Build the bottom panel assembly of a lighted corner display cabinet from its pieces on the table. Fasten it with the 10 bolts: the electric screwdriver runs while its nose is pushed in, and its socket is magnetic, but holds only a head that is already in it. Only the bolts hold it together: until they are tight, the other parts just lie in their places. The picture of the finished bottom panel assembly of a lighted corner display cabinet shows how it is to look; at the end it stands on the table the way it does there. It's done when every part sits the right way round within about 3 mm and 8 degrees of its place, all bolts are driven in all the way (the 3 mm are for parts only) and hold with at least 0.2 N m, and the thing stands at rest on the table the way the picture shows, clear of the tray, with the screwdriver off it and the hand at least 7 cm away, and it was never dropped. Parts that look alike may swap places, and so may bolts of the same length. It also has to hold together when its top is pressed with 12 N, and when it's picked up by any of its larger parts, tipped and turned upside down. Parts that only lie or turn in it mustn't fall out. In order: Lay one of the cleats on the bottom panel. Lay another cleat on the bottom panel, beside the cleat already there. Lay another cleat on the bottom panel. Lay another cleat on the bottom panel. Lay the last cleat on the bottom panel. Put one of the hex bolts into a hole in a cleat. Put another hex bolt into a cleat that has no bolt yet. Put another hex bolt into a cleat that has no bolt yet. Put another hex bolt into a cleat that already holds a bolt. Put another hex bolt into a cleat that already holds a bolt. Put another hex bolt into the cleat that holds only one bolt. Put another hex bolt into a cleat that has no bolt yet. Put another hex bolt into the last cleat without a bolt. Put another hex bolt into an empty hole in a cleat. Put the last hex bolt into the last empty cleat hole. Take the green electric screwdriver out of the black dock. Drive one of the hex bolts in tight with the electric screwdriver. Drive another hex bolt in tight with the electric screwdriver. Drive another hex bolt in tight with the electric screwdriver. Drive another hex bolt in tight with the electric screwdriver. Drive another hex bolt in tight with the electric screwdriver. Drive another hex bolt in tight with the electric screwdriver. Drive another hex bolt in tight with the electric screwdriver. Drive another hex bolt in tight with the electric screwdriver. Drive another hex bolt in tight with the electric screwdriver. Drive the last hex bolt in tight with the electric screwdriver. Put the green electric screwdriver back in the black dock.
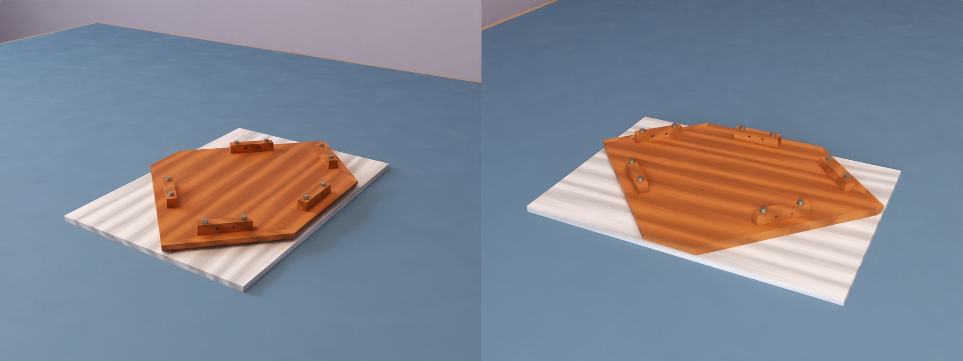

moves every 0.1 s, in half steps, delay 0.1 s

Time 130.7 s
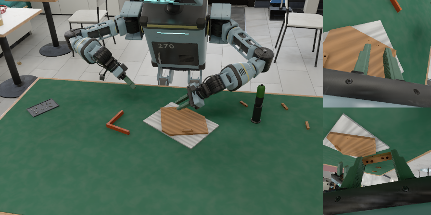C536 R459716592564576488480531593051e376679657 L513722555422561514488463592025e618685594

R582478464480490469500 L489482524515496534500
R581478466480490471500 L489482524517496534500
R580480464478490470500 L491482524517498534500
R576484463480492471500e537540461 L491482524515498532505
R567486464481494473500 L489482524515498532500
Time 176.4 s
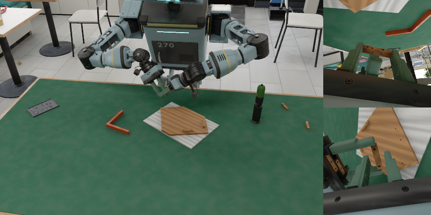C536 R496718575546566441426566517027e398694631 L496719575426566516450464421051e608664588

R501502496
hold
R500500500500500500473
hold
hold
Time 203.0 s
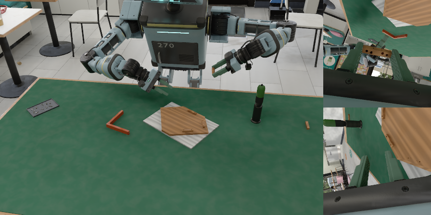C536 R504714575585551484447582477030e401699632 L554691579419556516490513401051e652663627

R475478501509508471500 L396504491496502532500e464498445
R477492506513506472500e486536533 L398518492499502531500
R475482501511506472500 L399516490497502530500e454520438
R475496505513504472500 L402532493499502531500
R474482503509504471504 L404528494497500530500
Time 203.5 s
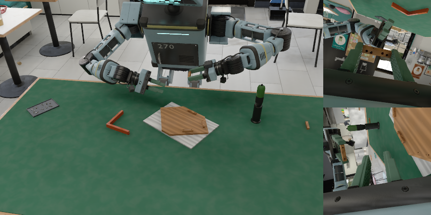C536 R497709575594528482470595489025e396708642 L525694577407530519483508402051e641666611

R474492503511502472500 L406538494497500530500
R474492503513502472500 L408540493498500529500
R476492503509502476500 L418540494499498525500
R479492502508500480500 L433534494498498520500
R485494502507500485500 L453524496497498516500
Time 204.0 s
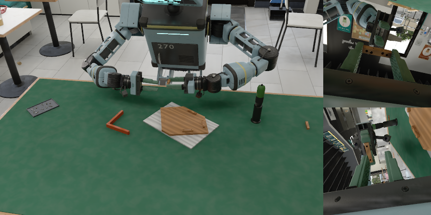C536 R490706576598506481493600498029e396716650 L501703576402506520481502402051e625685598

R491496501503500490503 L474516496499498510500
R498498501501500496500 L490508497
R500500500
R500500500500500500495 L500502500
hold
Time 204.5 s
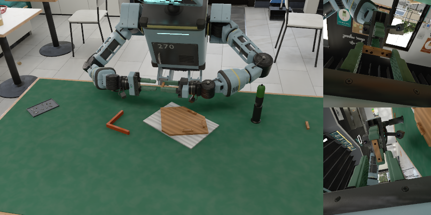C536 R488706576598501481499600501032e397719653 L496706575402500519481500402051e619694597

hold
hold
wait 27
R506500500
R515500498
R524500497498500499500
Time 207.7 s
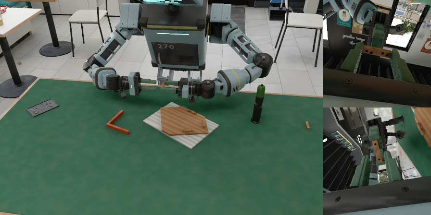C536 R489706576598501481500600501027e397719652 L495706575402500519481500402051e619694597

R528500496
R526500496e512500489
R522500496
R515500498
R511502499
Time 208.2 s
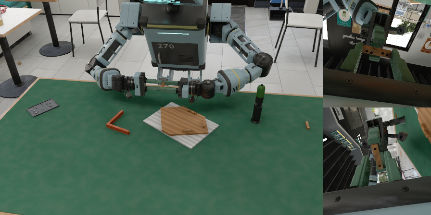C536 R496706575598500481500600500027e400720649 L496706575402500519481500402051e619693597

hold
hold
R500500500501500498473
hold
hold
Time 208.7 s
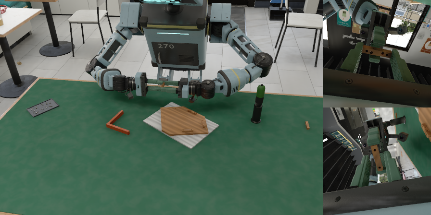C536 R497706575598500481501600500019e401720649 L496706575402500519481500402051e619693597

hold
hold
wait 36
L500500500500500500517
hold
hold
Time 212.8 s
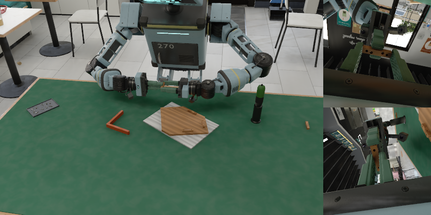C536 R497706575598500481501600500010e401720649 L496706575402500519481500402051e619693597

hold
L502500499
R500502500499500502500 L509500497
R499504498499500504500 L525498495
R499506498499500510500 L540496491
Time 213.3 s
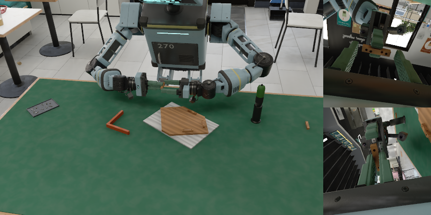C536 R497706575598500481500600500010e401720649 L497706575402500519481500402068e619693597

R499512496501500517500 L555490490499500496500
R500516492503500526500 L566476489497502491500
R503520490501500532500e480448469 L571460488496502486500
R503522490502500534500 L573446487497500482500
R501524490502498536500 L577438488496500480500
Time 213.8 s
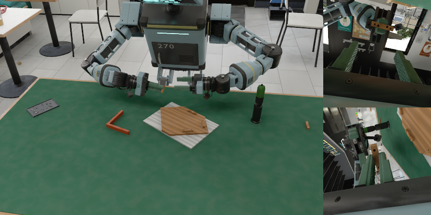C536 R497710573596521481479598501010e397712644 L514699572402509519481500402068e630684602

R502524488502498536500 L579436488496500478500
R503524489502498536500 L580438485496500478500
R503524489503498537500 L582442483495502475500
R502524488503498537500 L586450484495502475500
R502522488502498536500 L591454484496500474500
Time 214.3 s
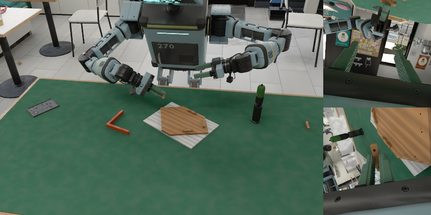C536 R498716570585550484450587502010e398700634 L534684568406528518481500402068e642667611

R501522490502496536500e520458462 L595460483494500473500
R500524492504496535500 L598466482494500473500
R499524491503496537500 L602474481494500471500e511474520
R499522491503496537500 L602482481494502471500
R499522489504496535500 L604490480494502471500
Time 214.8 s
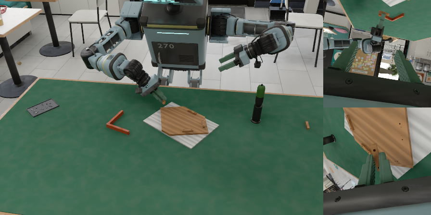C536 R498723567562578488422562502010e404689624 L564673563417554515482499402068e647660619

R499526491504496535500 L606500476495502469500
R499522491503496537500 L606510476495500469500
R499522491503496537500 L604522480494500471500
R499522489504496535500 L606532482494502471500
R497522489506496535500 L602536481494502471500
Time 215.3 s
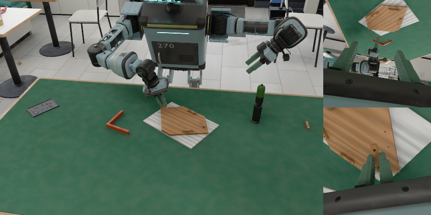C536 R497730565533594494405533500010e416681614 L593675557435575512482500402068e648657621

R497522489506494535500 L600544480494502471500e501494502
R499524491505494533500 L600552482494502471500
R498526493504496526500 L598560482494502473500
R499530498504498520500 L591568482494500473500
R499528498502498513500 L587570483495500475500
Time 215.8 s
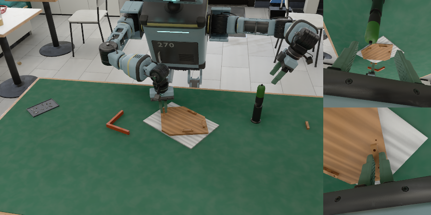C536 R497737562504600500400504497010e431677608 L621689552457590508481500402068e649657622

R500528500 L584572484495502475500
R502524501499500502500 L582576483495502475500
R500516500 L582576485494500477500
R500510500 L579576488496500478500
L576582490496502478500
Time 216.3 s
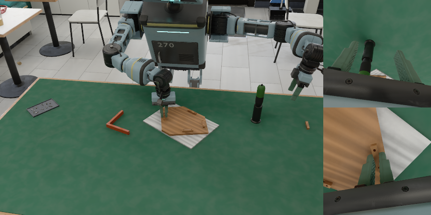C536 R497743562499600500400499496010e435679607 L644708548477597504481500402068e649661622

L571584488494502479500
L570584490496500480500
L564582490495500482500
L553578489496500484500e491516483
Re497496495 L541572489497500489500
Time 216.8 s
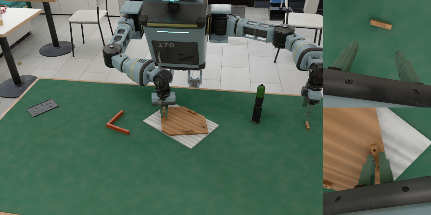C536 R497743562500600500400500496010e435679607 L663731546495600501481500402068e648667620

L528558492497500491500
L514544496
L505532497
L499518496
hold
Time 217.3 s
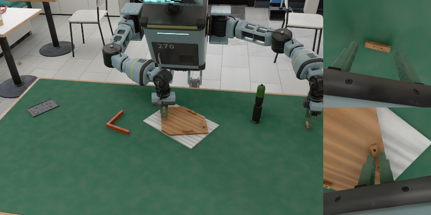C536 R497743562500600500400500496010e435679607 L669743545500600500481500402068e645671616

hold
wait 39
R500502500
R499506498
R499508496
R501508498
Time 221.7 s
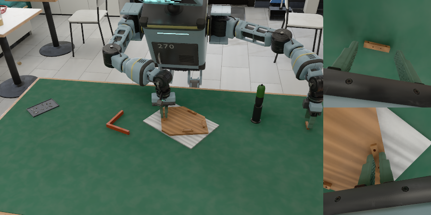C536 R497743562500600500400500496010e435679607 L668744544500600500481500402068e644671615

R501506498
hold
hold
hold
hold
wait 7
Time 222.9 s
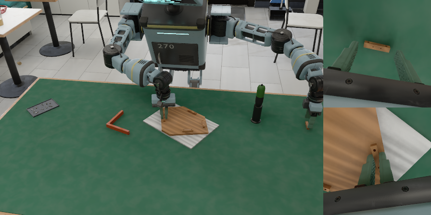C536 R497745562500600501400500496010e435680607 L668744544500600500481500402068e644671615

hold
hold
hold
hold
hold
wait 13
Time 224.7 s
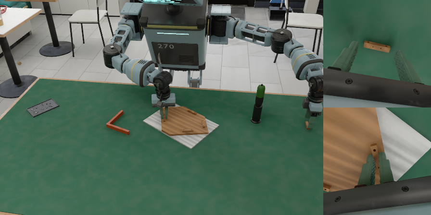C536 R497745562500600501400500496010e435680607 L668744544500600500481500402068e644671615

hold
hold
hold
hold
hold
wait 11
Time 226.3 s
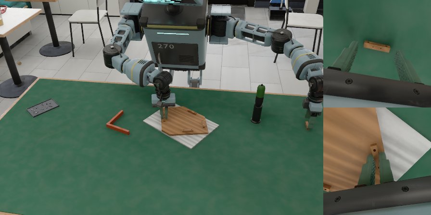C536 R497745562500600501400500496010e435680607 L668744544500600500481500402068e644671615

hold
hold
hold
hold
hold
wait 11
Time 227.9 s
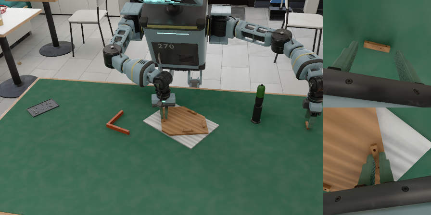C536 R497745562500600501400500496010e435680607 L668744544500600500481500402068e644671615

hold
hold
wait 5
R500502500498500501514
R500502500498500501513 L500504500500502500500
R500500500500500500500 L500510500
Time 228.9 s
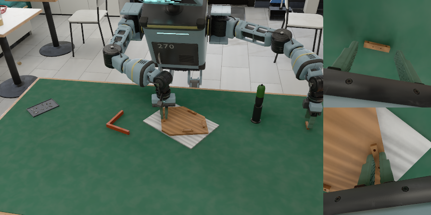C536 R497745562499600500400499496018e435680607 L668744544500600500480500402068e644671615

R500500500 L498516499
L498520499500502500500
R500496500 L500518500
R500488500 L502512501
R500476500 L500506500
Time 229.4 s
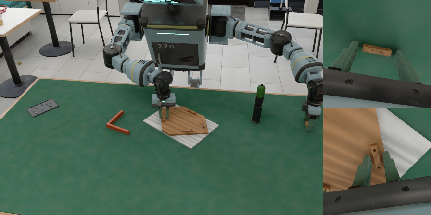C536 R497744562499600500400499496023e435680607 L668748544500600500479500402068e644673614

R500468500 L500502500500500500472
R500470500
R500478500
R500488500
hold
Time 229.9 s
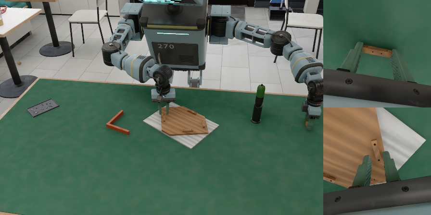C536 R497737562499600500400499496023e435677607 L668749544500600500479500402051e644673614

hold
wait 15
R500498500 L500498500
R499494502501498498500 L500492500
R499488504502498494500 L496480499
R496480507500498492500 L490466497499504502500
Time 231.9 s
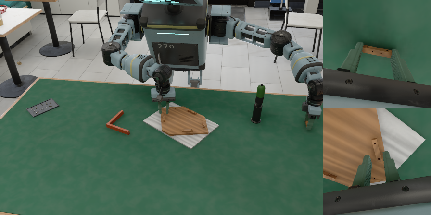C536 R497737562500600500400500496023e434676607 L668748544500600500479500402051e644673614

R495476509501496490504 L479456494499510504500
R497472511502496488500 L460452488498516506500
R498472514504496487497 L443450483498522508500
R496472513504496487500 L429448478497530511500
R496474513502494486500e472492508 L423450477496534513500
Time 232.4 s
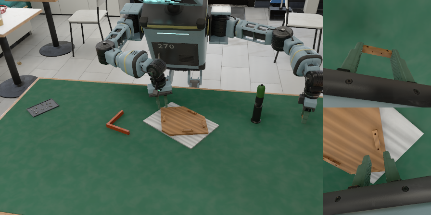C536 R496729565511599502401511492024e428675608 L658735541495600498465497406051e645668616

R497474511502496486500 L420452476496534513500
R497472511502496486500 L418454479494534513500
R495472511502496486500 L416456481492534512500
R494474513502494486505 L417462485492532512500
R496476513502494486500 L416462487492532514500e494486492
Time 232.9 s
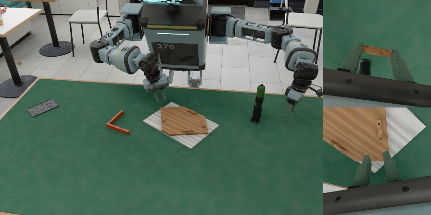C536 R494722568524597505404524488025e420674611 L635722535483598496438486423051e644665614

R497476511502496486497 L419464490490534514500
R498476512500496487500 L421468493488534511500
R498476512500496487500 L423472493488532511500
R497476511502496486500 L422472495488532513500
R495478511502496486500 L424474496488532513500
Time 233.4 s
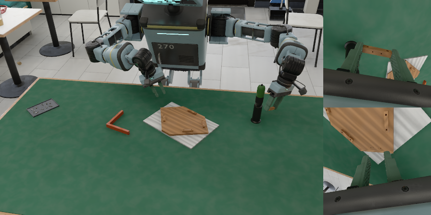C536 R494715572536593506408537484026e414675614 L613713533470595494419472448051e642663612

R497478510502496488500 L426476496486532510500
R497482510501496490500 L425478500484530510500
R498488506500498494500 L424480504484530512500e495494496
R499496504501500496500 L422482508484530512500
L424480508482530511500
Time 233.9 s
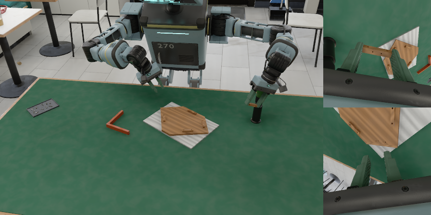C536 R493710574544589508413545482026e410676617 L592707533459591491412458479051e640662610

R500504500 L426486511482530511500
L426486511482530511500
L424490515480530511500
L424492517478528510500
L428496518478528510500e495502494
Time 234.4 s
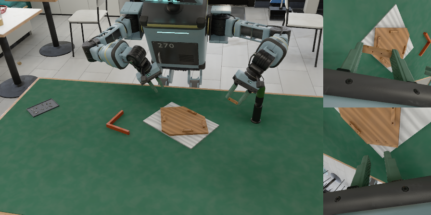C536 R493710574545589509413546482026e410676617 L571703536448584489415449513051e639663608

L430498518478528510500
L429500520478526510500
L428502522478526510500
L428504524476526509500
L429506527474526509500
